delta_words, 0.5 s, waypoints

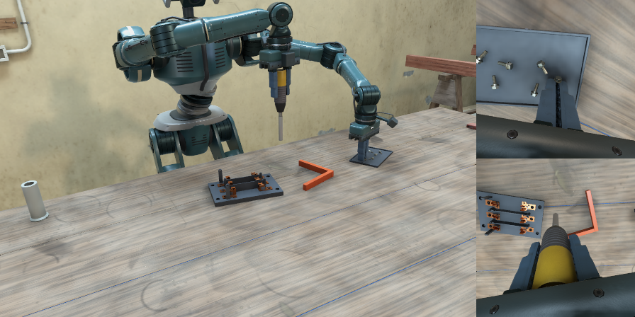R 106 257 1061, 0 100 1, 82 0 58, 35. L 386 514 1149, -1 100 0, -74 0 -68, 3. Base. Camera 529, -2 40 92, 100 6 0

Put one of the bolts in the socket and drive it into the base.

R right 6 down 14 near 3 close 14 L left 3 up 33 near 1 tipaway 0 close 3 B500500500
